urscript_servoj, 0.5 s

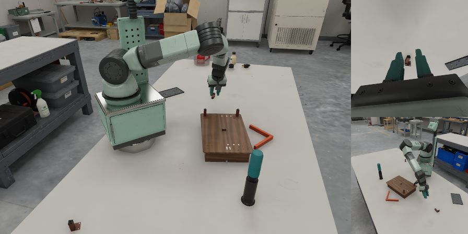R joints -56 71 54 95 -58 34 -27, -84 520 97, -35 16 -93, -40 -92 -1, 28. Camera 920 -245 697, -76 39 -52, 46 89 -2
servoj([-0.9728, 1.2348, 0.9474, 1.6625, -1.0120, 0.5912, -0.4745])
rq_move(179)

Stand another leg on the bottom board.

servoj([-1.3625, 1.0426, 0.3726, 1.8083, -0.9455, -0.2520, 0.0975])
